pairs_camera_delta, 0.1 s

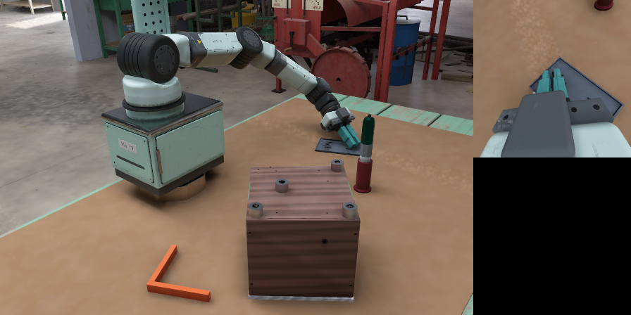R 382 -48 1430, 45 81 -38, -85 27 -45, 10. Camera 634, -4 -89 -45

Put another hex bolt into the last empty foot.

position x=+0 y=+0 z=+0 grip=-10
